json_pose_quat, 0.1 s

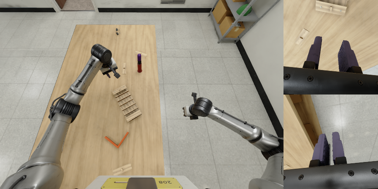R 341 -299 951, 1 0 -100, 0 -100 0, 10. L 587 199 1047, 0 0 -100, -51 86 0, 34. Base. Head 0 69. Camera 216 0 1613, 37 0 -93, 0 -100 0
{"right": {"position": [0.341, -0.299, 0.951], "rotation": [0.001, 1.000, 0.002, 0.003], "gripper": 0.010}, "left": {"position": [0.587, 0.199, 1.047], "rotation": [0.000, 0.262, -0.965, 0.000], "gripper": 0.034}, "base": [0.000, 0.000, 0.000], "head": [0.000, 1.196]}

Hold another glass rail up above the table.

{"right": {"position": [0.342, -0.299, 0.951]}, "left": {"position": [0.588, 0.199, 1.047], "rotation": [0.000, 0.264, -0.964, 0.000]}, "base": [0.015, 0.000, -0.020]}
